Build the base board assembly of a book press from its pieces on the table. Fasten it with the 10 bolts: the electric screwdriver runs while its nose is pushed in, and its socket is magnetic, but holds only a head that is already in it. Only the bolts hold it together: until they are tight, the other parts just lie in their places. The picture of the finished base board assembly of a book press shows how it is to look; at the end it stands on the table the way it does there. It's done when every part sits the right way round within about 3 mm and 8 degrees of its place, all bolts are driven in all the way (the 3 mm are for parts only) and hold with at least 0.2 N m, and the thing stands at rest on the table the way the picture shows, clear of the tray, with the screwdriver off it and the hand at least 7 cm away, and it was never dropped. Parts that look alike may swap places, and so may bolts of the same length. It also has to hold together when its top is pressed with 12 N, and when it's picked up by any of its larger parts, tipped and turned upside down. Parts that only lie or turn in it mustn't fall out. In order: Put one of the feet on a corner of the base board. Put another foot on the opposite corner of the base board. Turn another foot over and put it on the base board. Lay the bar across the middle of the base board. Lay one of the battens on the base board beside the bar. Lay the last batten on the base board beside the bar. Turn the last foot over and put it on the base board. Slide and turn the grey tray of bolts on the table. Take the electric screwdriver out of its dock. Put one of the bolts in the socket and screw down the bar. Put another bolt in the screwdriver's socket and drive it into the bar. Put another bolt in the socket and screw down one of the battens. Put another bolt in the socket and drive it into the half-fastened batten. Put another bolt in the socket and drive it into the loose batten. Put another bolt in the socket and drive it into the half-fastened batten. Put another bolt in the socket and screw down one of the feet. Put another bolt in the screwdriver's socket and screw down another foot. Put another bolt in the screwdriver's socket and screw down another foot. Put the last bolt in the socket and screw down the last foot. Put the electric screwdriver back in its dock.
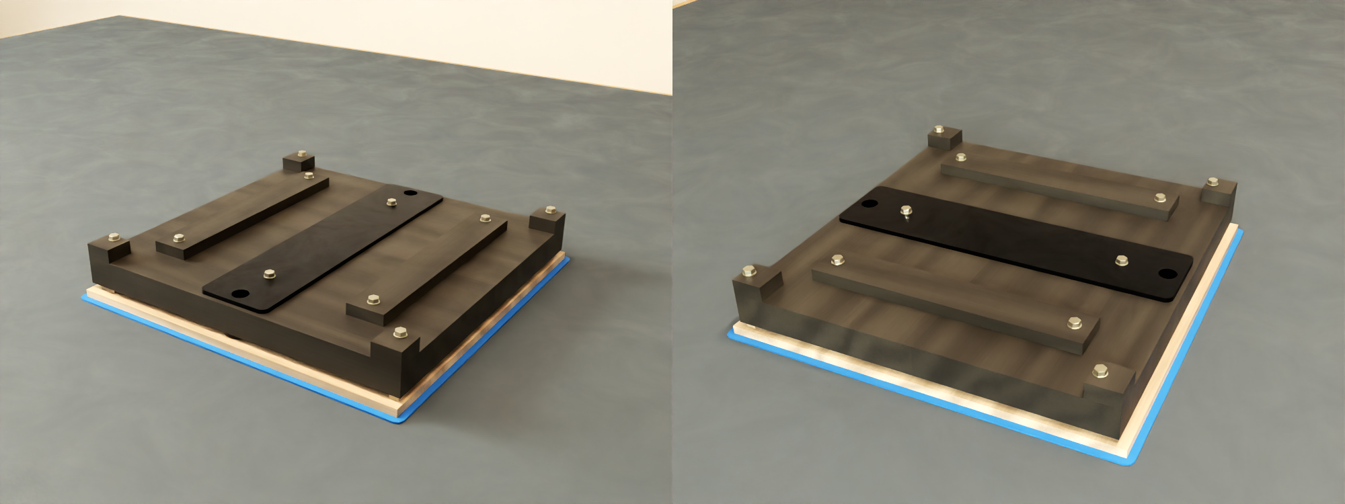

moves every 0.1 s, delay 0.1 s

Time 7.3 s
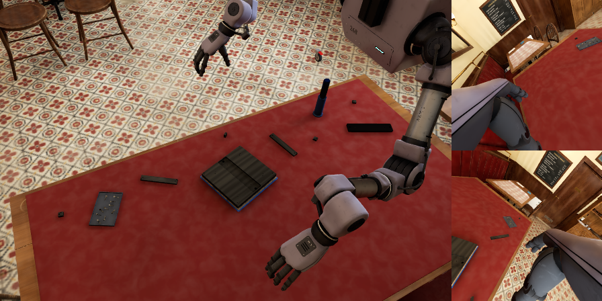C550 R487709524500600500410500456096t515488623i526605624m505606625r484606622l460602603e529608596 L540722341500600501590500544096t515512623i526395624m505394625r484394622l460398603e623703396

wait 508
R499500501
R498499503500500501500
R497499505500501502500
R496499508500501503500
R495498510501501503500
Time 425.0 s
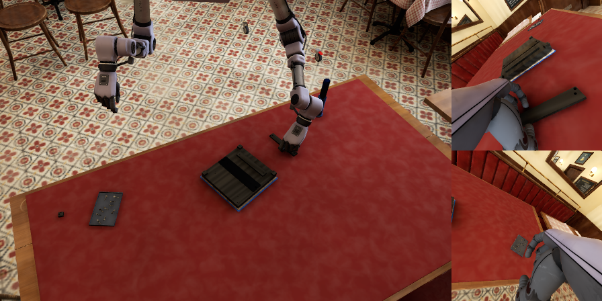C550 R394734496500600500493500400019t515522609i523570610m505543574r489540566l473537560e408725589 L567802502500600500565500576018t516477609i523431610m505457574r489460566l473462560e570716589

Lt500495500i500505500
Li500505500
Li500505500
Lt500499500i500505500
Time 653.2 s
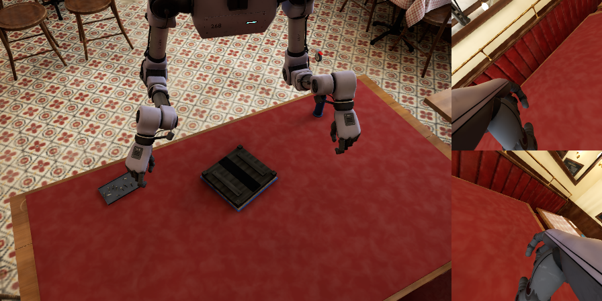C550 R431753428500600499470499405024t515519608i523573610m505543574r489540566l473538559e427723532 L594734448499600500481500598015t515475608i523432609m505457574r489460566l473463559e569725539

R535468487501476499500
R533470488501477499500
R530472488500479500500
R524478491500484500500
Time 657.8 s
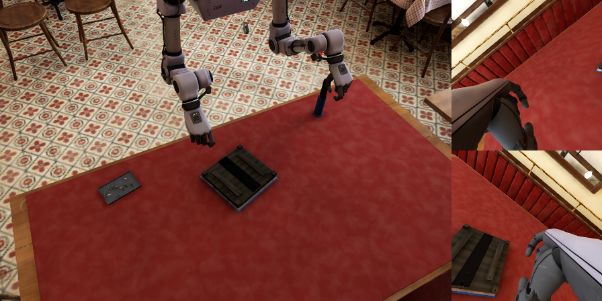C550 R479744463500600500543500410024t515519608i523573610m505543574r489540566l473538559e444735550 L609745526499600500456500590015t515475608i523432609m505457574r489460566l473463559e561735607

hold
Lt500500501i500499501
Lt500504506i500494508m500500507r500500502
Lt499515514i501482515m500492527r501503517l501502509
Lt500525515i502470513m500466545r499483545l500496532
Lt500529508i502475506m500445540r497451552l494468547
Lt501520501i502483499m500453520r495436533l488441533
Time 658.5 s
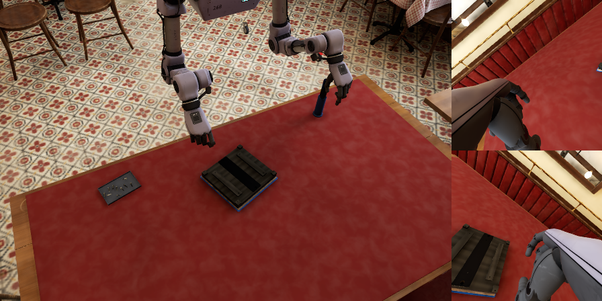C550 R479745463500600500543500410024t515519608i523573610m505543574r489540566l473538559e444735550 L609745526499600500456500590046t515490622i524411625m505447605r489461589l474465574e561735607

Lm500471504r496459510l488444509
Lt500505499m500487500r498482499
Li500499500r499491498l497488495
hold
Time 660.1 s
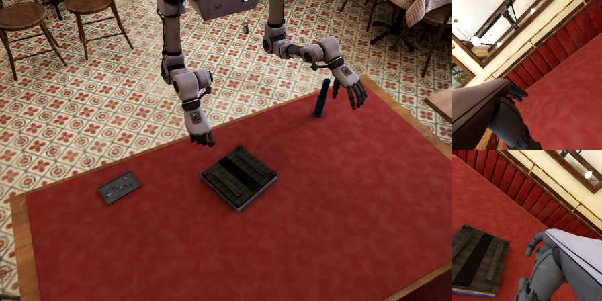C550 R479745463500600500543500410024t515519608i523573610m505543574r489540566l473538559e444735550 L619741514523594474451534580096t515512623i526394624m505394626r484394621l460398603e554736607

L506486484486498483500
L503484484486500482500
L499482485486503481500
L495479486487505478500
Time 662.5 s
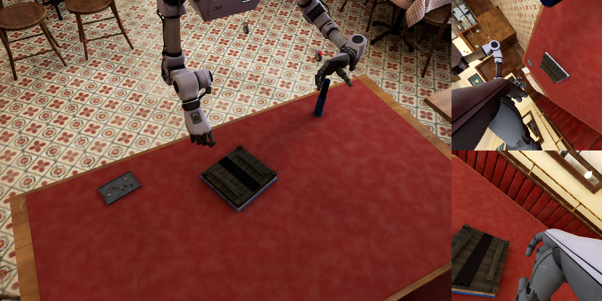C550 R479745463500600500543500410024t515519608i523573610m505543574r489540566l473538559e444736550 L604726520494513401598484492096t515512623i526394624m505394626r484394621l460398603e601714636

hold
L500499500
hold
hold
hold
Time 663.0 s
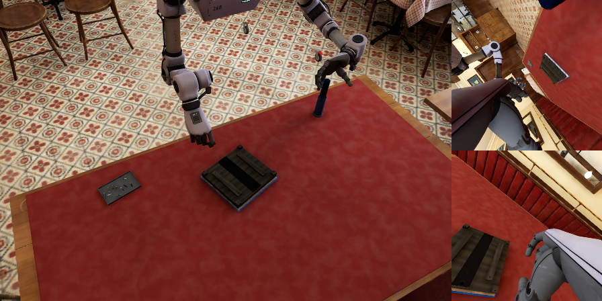C550 R479745463500600500543500410024t515519608i523573610m505543574r489540566l473538559e444736550 L604726520493513401598483491096t515512623i526394624m505394626r484394621l460398603e601714637

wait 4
L501500502
L505500507500501500500
L510500515500502500500
L517501525500503500500
L522502533500503500500
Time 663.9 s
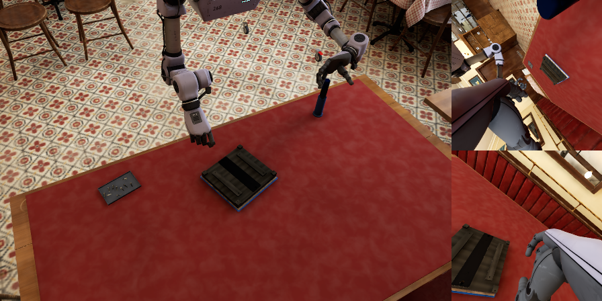C550 R479744463500600500543500410024t515519608i523573610m505543574r489540566l473538559e444736550 L606726523492513401598483490096t515512623i526394624m505394626r484394621l460398603e603711639

L523505540500504500500
L520509544500504500500
L515514544500504500500
L509520544500504500500
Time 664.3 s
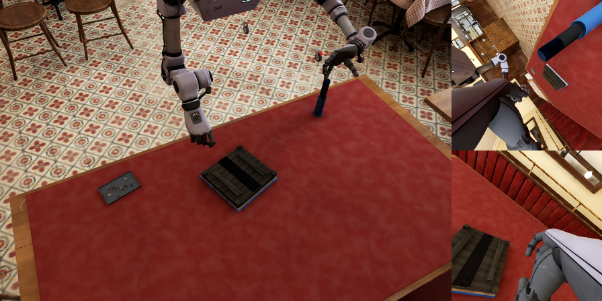C550 R479745463500600500543500410024t515519608i523573610m505543574r489540566l473538559e444736550 L616728540486513402597483484096t515512623i526394624m505394626r484394621l460398603e611695650

L503524543500504500500
L499527542500504500500
L495529541500504500500
L493531537500503500500
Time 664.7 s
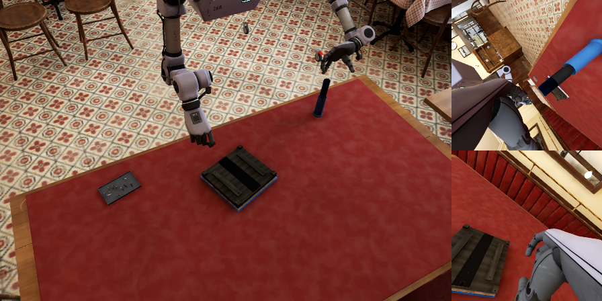C550 R479745463500600500543500410024t515519608i523573610m505543574r489540566l473538559e444736550 L618738559480513403596483478096t515512623i526394624m505394626r484394621l460398603e612687657

L494533527500502500500
L495533517501502500500
L496526507
L498518501
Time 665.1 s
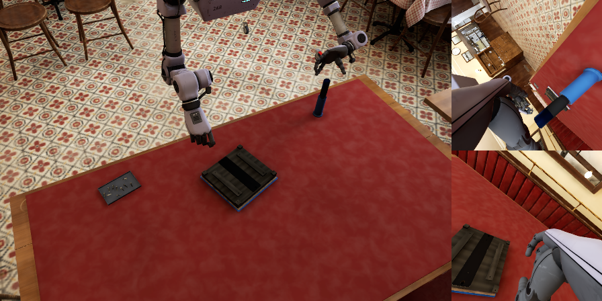C550 R479745463500600500543500410024t515519608i523573610m505543574r489540566l473538559e444736550 L615752572477513404595483475096t515512623i526394624m505394626r484394621l460398603e604695659

L500508499
hold
hold
L500500500500500500500
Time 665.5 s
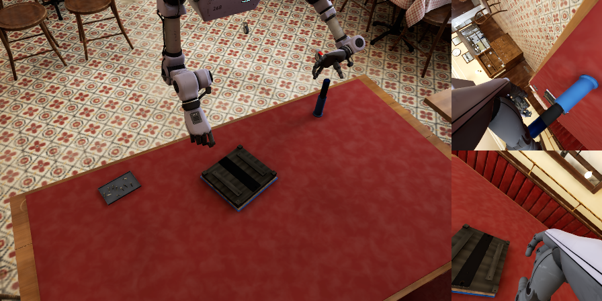C550 R479745463500600500543500410024t515519608i523573610m505543574r489540566l473538559e444736550 L615756572477513404595483474096t515512623i526394624m505394626r484394621l460398603e601700657

hold
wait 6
L499503496
L498507489
L495512479
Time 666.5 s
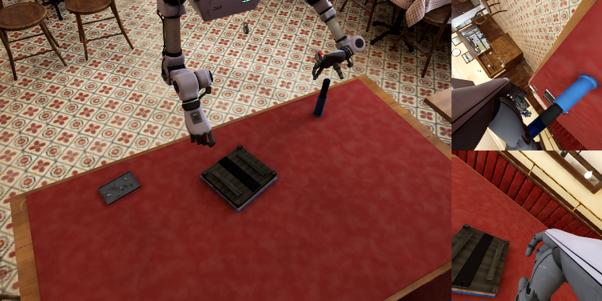C550 R479745463500600500543500410024t515519608i523573610m505543574r489540566l473538559e444736550 L615757571476513404595483474096t515512623i526394624m505394626r484394621l460398603e601701656

L492517470
L491517466
L491513466
L492509469
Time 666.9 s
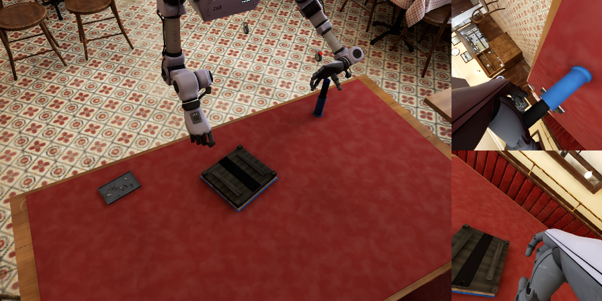C550 R478744463500600500543500410024t515519608i523573610m505543574r489540566l473538559e444736550 L611764558476513404595483474096t515512623i526394624m505394626r484394621l460398603e597713646

L493505471
L495502477
L497501485
L498500491
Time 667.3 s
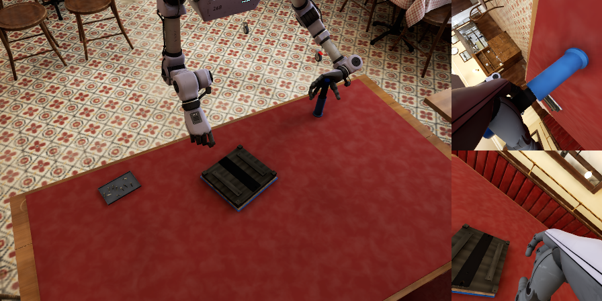C550 R479744462500600500543500410024t515519608i523573610m505543574r489540566l473538559e444736550 L608766547476513404595483474096t515512623i526394624m505394626r484394621l460398603e594719637

L498500492
L498500494
hold
hold
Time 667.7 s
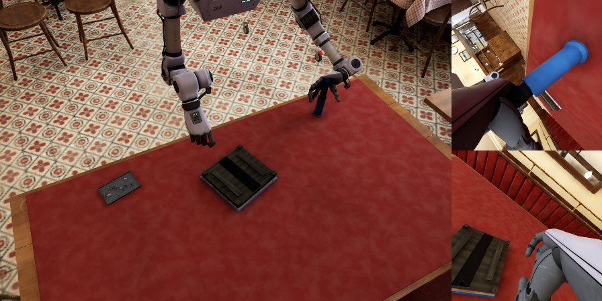C550 R479744463500600500543500410024t515519608i523573610m505543574r489540566l473538559e444736550 L608766544476513404595483474096t515512623i526394624m505394626r484394621l460398603e593721635

hold
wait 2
Lt501498501i499505502m500501500
Lt506483504i497534501m500515500r501507502l500501501
Lt513461502i495561480m500552483r503538497l504518506
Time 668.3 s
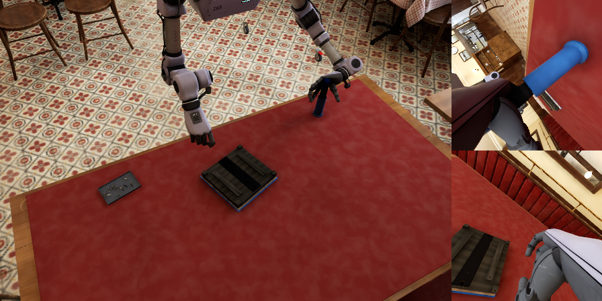C550 R479745463500600500543500410024t515519608i523573610m505543574r489540566l473538559e444736550 L608766544476513404595483474096t516511624i525399626m505395626r484394621l460398603e593720635

Lt514441490i496556449m500562457r505567467l511551498
Lt511444478i499525444m500542446r504555441l513564470
Lt507468480i501502465m500512461r501525448l508542448
Lt504486488i501497487m500501481l502512457
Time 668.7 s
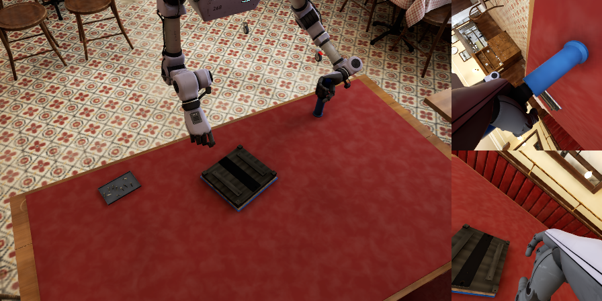C550 R479745463500600500543500410024t515519608i523573610m505543574r489540566l473538559e444736550 L608766544477513404595483475000t532446612i521462575m505460577r489464576l473462587e593720635

Lt501492492i501497491m500499490l499499482
L501500503t500495495i501496492m500499490r500498491l499496488
Lt500496497i501495491m500498490r500498490l499495489
L501498503t500498499i501495491m500497489r500497490l499495487
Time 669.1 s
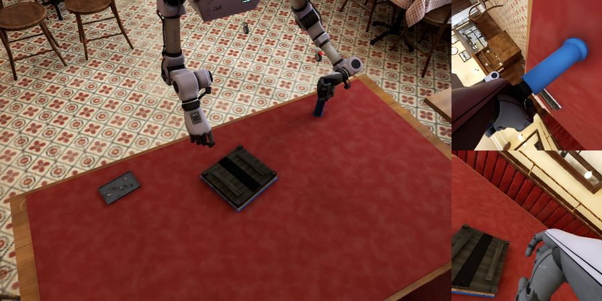C550 R478744462500600500543500410024t515519608i523573610m505543574r489540566l473538559e444736550 L607766543476512404595483475000t535437603i521462571m505462571r489466568l474468565e593721634

L501493503i501494490m500496490r499496489l498493488
L501486504t499497499i501494490m500496489r499496488l498493485
L501480503i501493489m500495489r499495488l498492486
L501476501m500495488r499494487l498492484
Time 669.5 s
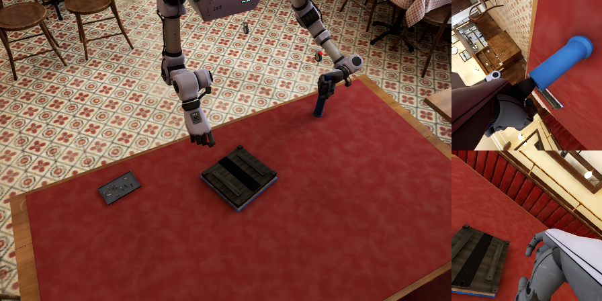C550 R479745463500600500543500410024t515519608i523573610m505543574r489540566l473538559e444736550 L608762544477513404595483475000t535437603i521462569m505462570r489466567l474468564e594719636

L501469500l498492485
L501462500m500494487r499493487l498492484
L501457500r499493486
L501455500i501493489m500493487
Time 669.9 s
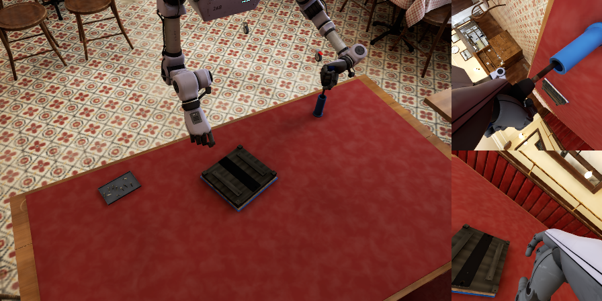C550 R479745463500600500543500410024t515519608i523573610m505543574r489540566l473538559e444736550 L608747544477513404595483474000t535437604i521462569m505462570r489466566l474468564e599713643

L500459500m500493486
L500467500r499493486
L500476500l498492484
L500485500r499494485l498492483
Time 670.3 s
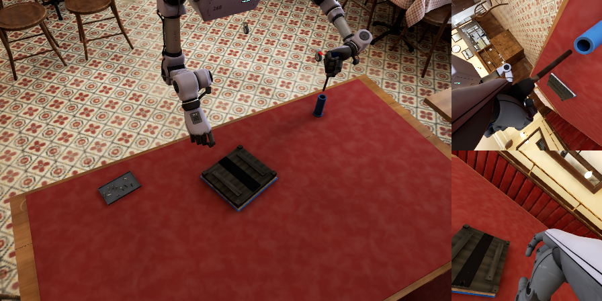C550 R479745463500600500543500410024t515519608i523573610m505543574r489540566l473538559e444736550 L608731544476514404595483474000t535437604i521462568m505463569r489467566l474468563e608699650

hold
L500498500i501493489m500493486
Lr499493485l498491483
Ll498491482
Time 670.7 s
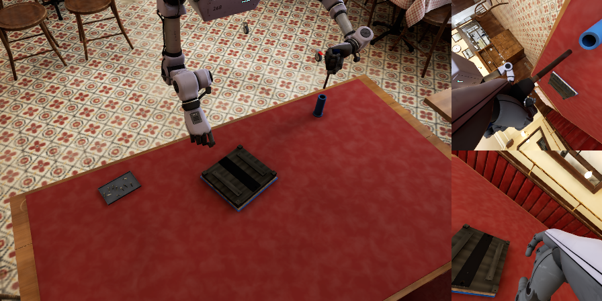C550 R479745463500600500543500410024t515519608i523573610m505543574r489540566l473538559e444736550 L608728544476513404595484474000t535437604i521463568m505463569r489467565l474469563e610695652

hold
Lr499493484
hold
hold
hold
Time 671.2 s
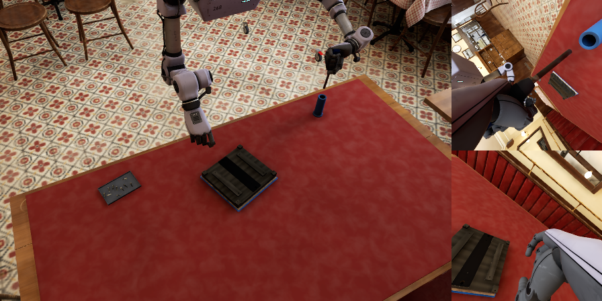C550 R479745463500600500543500410024t515519608i523573610m505543574r489540566l473538559e444736550 L608728544476513404595483474000t535437604i521463568m505463568r489468565l475470562e610695652

hold
hold
hold
hold
Ll498491482
hold
hold
hold
hold
hold
Lr499493484
hold
hold
hold
hold
hold
hold
Li501493490
hold
hold
hold
hold
hold
hold
hold
hold
Lm500493486
hold
hold
hold
hold
Lm500492486
hold
hold
hold
hold
hold
Lr499493485
hold
hold
hold
hold
hold
Lm500492487
hold
Li501493491
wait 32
Li501492491
hold
hold
hold
hold
Lm500492488
hold
hold
hold
hold
hold
hold
Lm500492487
hold
hold
hold
hold
Lr499492486
hold
hold
hold
hold
hold
hold
Li501493490
hold
hold
Lr499493485
hold
hold
hold
hold
hold
hold
hold
hold
hold
hold
hold
hold
hold
hold
hold
hold
hold
hold
hold
hold
hold
hold
Lm500492486
hold
hold
hold
hold
hold
hold
hold
hold
hold
Lm500492487
hold
hold
hold
Li501492491
hold
hold
hold
hold
hold
hold
hold
hold
hold
hold
Ll498490483
hold
hold
hold
hold
hold
hold
hold
hold
hold
hold
hold
hold
Li501493490
hold
hold
hold
hold
hold
hold
hold
hold
hold
hold
hold
R499501500500499500500t501503500i500498500 L498499498
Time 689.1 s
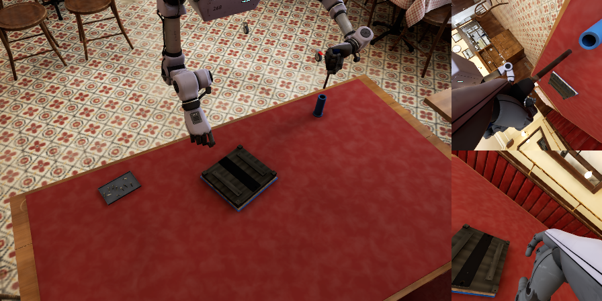C550 R479745463500600500543500410024t515519608i523573610m505543574r489540566l473538559e444736550 L608729544476513404595483474000t535437604i521463568m505463568r489468565l475470562e610695652

R498504499500494500500t500507500i499494500 L493497494499501500500
R495508498500489500500t500510500i499491500 L486494487496502501500
R491512497500482500500t500510500 L477491478493502502500
R488517496500476500500i499495500 L471489472491502503500
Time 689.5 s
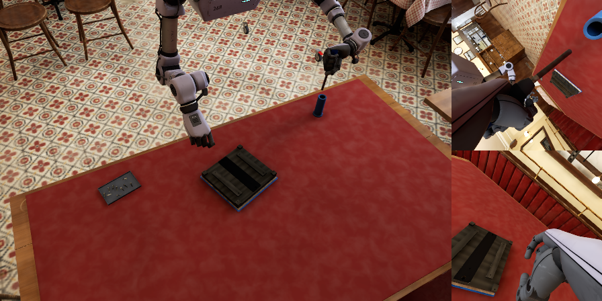C550 R477747462500600500554500416012t515527608i523566610m505543574r489540566l473538559e438735549 L604727540474508404595483473000t535437604i521463568m505463568r489468565l475470562e608699650

R485521495500471499500t500495500i500499500 L466487467490503504500
R484524495500467499500t501499498i500493497m500500498r500500499l500500499 L463485464489504504500
R483524494500466499500t502509495i499486492m500500497r500500497l500500497 L461484463488504503500
R484525494500466499500t502519491i498480488m500500497 L461484464488504503500
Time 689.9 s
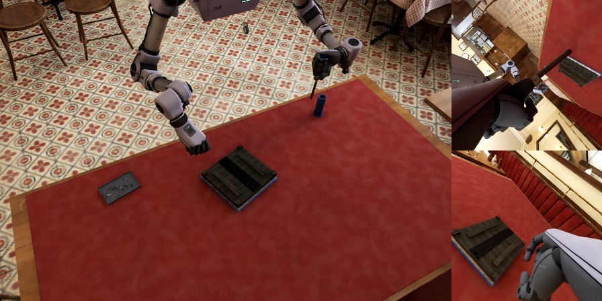C550 R471757460499600500585501448007t516529607i522559608m505543573r489540565l473538559e415727542 L588720525470491405595484472000t535437604i521463568m505463568r489468565l475470562e596718638

R484525495500466499500t502516493i499487493m500500497r500500497l500500498 L463485466489504504500
R484525495501466499500t499495503i501511507m500500503r500500503l500500503 L463486465489504504500
R484525494501465499500 L462485463488504504500
R485523493500466500500t499493504 L463485464489504503500i501492491
